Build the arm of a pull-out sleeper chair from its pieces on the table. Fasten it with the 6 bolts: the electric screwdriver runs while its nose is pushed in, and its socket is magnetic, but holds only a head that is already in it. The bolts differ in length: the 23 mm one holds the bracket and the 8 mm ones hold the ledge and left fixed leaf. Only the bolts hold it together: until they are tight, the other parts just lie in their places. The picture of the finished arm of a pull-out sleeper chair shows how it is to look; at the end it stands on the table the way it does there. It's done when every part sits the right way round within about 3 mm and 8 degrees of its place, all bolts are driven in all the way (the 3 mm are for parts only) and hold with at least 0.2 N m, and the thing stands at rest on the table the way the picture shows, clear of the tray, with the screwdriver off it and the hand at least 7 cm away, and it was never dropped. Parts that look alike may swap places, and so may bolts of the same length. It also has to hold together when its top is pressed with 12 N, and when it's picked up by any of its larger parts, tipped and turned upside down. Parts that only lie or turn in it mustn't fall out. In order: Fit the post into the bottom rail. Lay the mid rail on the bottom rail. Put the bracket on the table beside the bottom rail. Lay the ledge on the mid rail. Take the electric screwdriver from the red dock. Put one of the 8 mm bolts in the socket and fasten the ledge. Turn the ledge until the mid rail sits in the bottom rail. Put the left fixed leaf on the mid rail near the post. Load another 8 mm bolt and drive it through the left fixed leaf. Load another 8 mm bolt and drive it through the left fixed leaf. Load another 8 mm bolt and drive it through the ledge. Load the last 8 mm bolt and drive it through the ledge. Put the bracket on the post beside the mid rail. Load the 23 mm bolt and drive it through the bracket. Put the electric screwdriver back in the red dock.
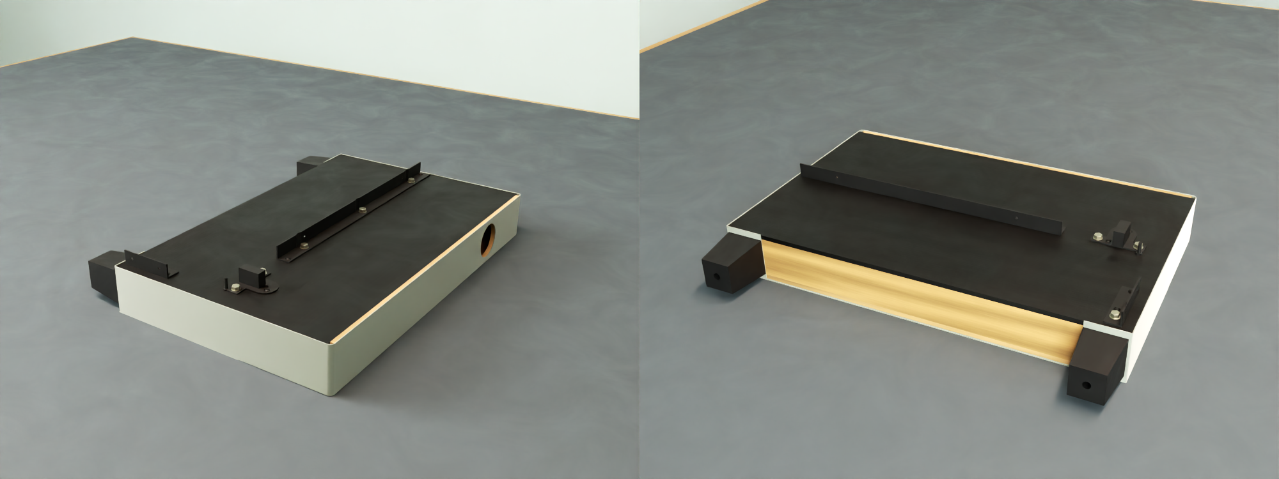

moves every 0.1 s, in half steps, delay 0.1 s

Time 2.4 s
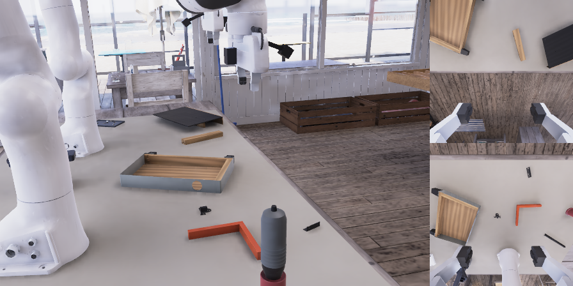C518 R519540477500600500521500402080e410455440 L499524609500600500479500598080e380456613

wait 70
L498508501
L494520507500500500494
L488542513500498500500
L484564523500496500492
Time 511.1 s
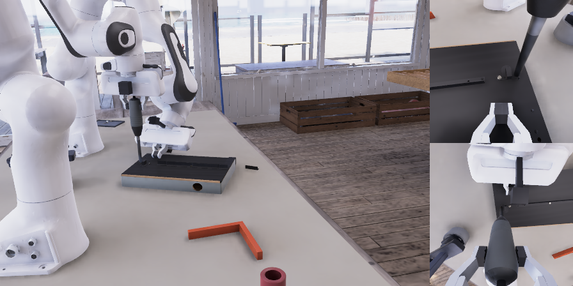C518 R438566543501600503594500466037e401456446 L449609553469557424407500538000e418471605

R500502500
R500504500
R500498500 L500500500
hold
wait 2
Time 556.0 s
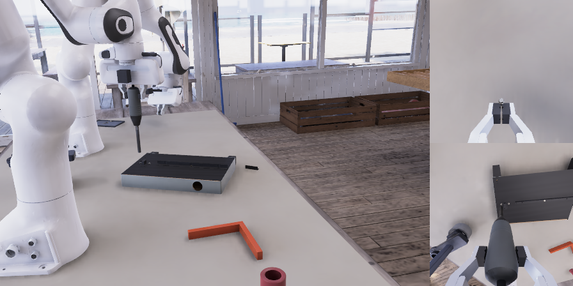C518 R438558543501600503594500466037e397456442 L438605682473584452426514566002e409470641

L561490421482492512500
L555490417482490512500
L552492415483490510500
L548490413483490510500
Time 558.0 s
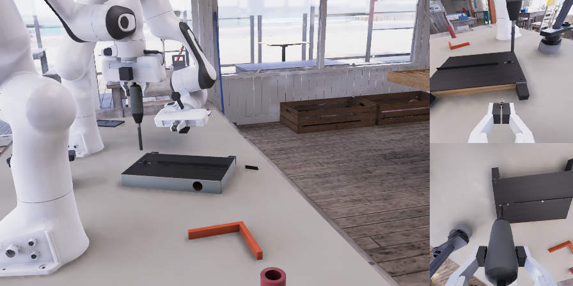C518 R440556544501600503594500465037e398456442 L462595585472528408405507531002e422474624

R552430547500512500500 L473492408485490510500
R550434545500512500500 L476492419485492508500
R543448541500510500500 L481494441490494508500
R533470530501508498500 L488498466495494505500
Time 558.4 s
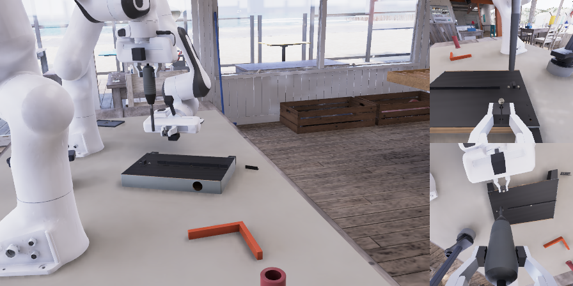C518 R450542554501600502590500457037e404456447 L456593562476514404403501525002e423475620

R518496517 L495500486
R507512506
R502516501
R500508500
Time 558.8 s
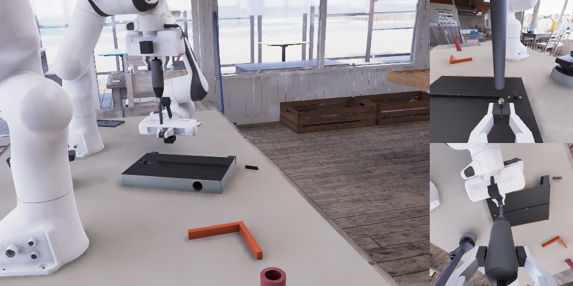C518 R455540558502600502589500454037e408456451 L454592558478511403402500522002e424475619

hold
hold
R500498500
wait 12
R498500499
R496504499
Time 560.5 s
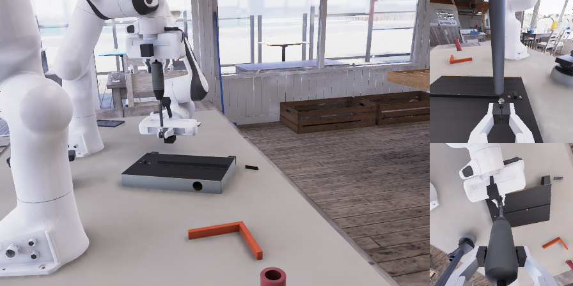C518 R455541558502600502589500454037e408456451 L454592558478511403402500522002e424475619

R496506499
R498506499
R498508499
R500508500
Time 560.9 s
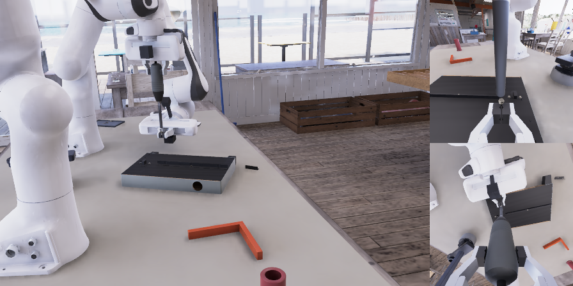C518 R455542558502600502589500454037e408456451 L455592558478511403402500522002e424475619

R500508500
R500506500
R498506499
R500504500
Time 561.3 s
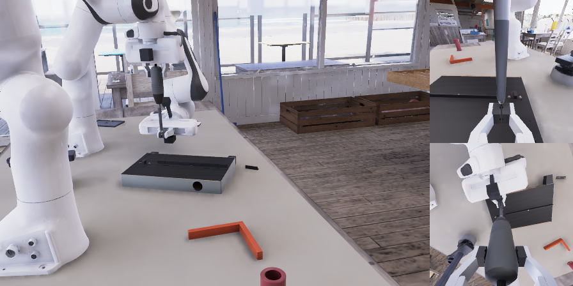C518 R454544558502600502589500454037e409456452 L454592558478511403402500522002e424475619

R500504500
R500502500
R500502500
R500504500
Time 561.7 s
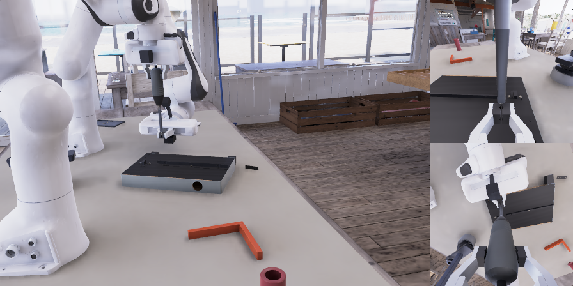C518 R454546558502600502589500454037e409456452 L454593558478511403402500522002e424475619

hold
hold
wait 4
R500504500
R500508500
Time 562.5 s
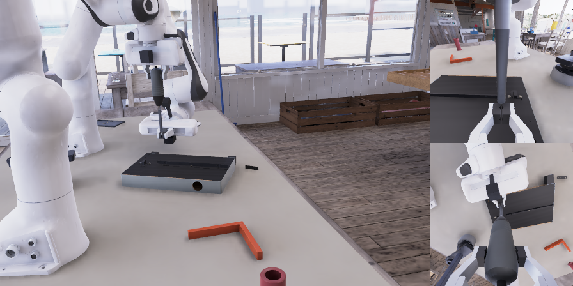C518 R454546558502600502589500454037e409456452 L454593558478511403402500522002e424475619

R500510500
R500508500
R500508500
hold
